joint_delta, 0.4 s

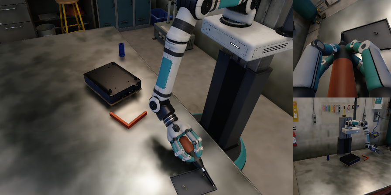R joints -17 75 90 90 64 10, 482 371 58, -17 89 -42, 18 -39 -90, 30, tips 0 -22 146, 22 -6 146, 14 20 146, -13 20 147, -22 -6 146. Torso joints 791. Base. Camera 874 729 773, -34 -68 -65, -90 43 2

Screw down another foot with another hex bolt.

R497495511511492228485t498518490i475510485m478475478r523471473l531512477 B500500500
